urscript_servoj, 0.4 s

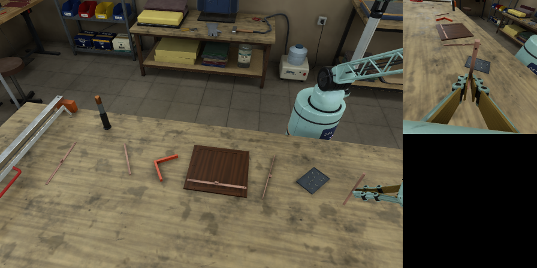R joints 19 46 94 -30 80 -26, 588 -368 134, -67 -28 -68, -39 92 0, 8. Torso joints 10. Base. Camera 854 -1258 1120, -64 32 -70, 45 89 0
servoj([0.3346, 0.8012, 1.6470, -0.5199, 1.3947, -0.4558])
rq_move(244)
set_torso([0.010])
set_base([0.000, 0.000, 0.0000])

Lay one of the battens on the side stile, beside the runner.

servoj([0.4641, 0.6831, 1.7791, -0.5412, 1.1585, -0.5868])
rq_move(255)
set_base([0.000, 0.000, -0.0001])
